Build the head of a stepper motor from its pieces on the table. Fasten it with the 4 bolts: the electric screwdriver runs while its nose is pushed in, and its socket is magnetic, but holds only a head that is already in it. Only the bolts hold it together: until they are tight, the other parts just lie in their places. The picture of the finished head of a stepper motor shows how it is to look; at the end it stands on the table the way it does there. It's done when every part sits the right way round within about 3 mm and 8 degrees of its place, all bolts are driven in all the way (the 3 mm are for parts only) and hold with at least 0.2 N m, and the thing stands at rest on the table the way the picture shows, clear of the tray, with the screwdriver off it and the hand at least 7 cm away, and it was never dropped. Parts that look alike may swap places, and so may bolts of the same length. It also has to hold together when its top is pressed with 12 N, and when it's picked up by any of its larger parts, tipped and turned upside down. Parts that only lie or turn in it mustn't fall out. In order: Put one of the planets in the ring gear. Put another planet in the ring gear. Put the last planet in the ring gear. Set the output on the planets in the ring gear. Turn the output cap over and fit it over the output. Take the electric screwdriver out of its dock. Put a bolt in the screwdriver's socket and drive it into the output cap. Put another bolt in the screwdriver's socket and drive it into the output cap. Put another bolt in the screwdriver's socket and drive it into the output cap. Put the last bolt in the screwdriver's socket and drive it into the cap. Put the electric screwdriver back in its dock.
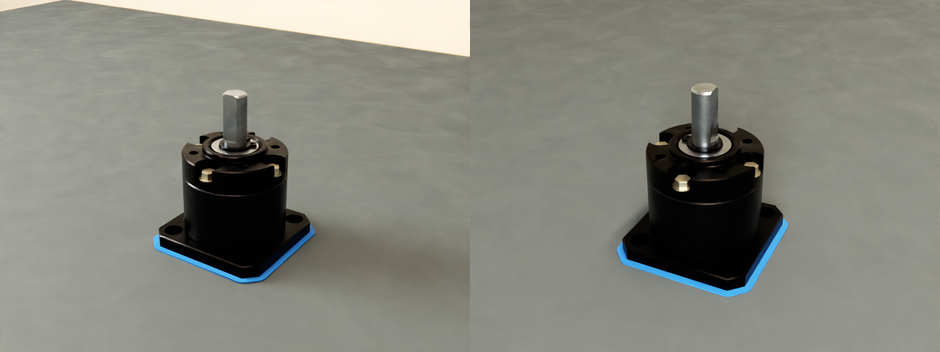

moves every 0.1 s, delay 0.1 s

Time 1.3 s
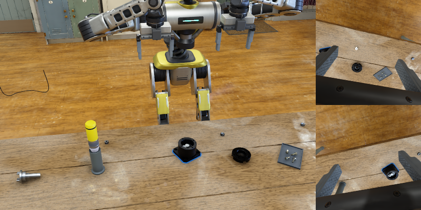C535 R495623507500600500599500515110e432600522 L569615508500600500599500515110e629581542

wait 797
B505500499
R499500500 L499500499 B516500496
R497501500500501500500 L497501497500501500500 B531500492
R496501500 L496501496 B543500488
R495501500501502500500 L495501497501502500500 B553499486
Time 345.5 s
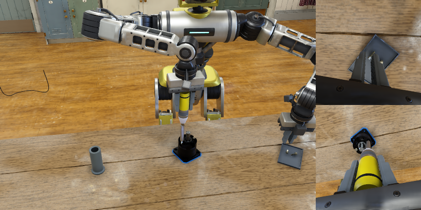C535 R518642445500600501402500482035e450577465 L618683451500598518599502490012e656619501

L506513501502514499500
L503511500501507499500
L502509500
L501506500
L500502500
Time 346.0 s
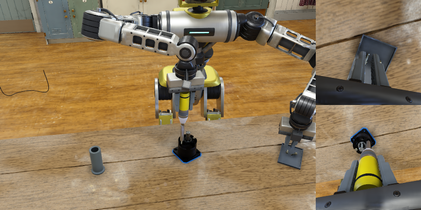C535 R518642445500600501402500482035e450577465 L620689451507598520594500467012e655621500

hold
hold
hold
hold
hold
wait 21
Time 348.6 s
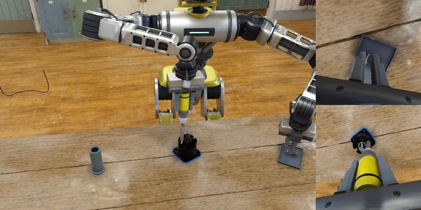C535 R518642445500600501402500482035e450577465 L620690451507598520594500467012e655621500

hold
hold
hold
hold
hold
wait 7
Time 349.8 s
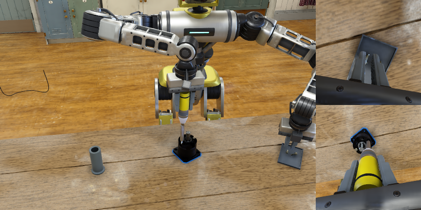C535 R518642445500600501402500482035e450577465 L620690451507598520594500467012e655621500

hold
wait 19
R499500500 L500503500
R499501499 L499508501
R499501499 L499510501
L500509500
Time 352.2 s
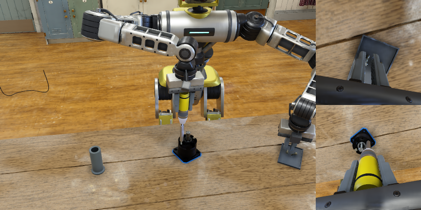C535 R518642445500600501402500482035e450577465 L620692451507598520594500467012e655622500

R500501500 L500506500
R500504500 L500503500
R500504500
hold
hold
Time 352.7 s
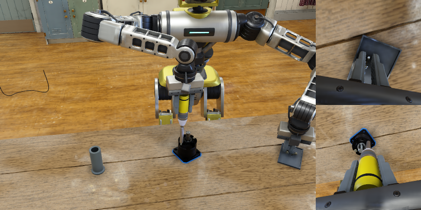C535 R518644445500600501402500482035e450578464 L620694451507598520594500467012e654623500

L500500500500500500488
hold
hold
hold
hold
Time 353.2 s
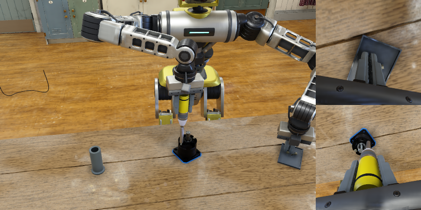C535 R518644445500600501402500482035e450578464 L620694451507598520594500467004e654623500

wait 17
R500501500 L500498500
R500504500 L500497500
R501505500 L500493500
R501505500 L499488500
R500505500 L498484500500497500500
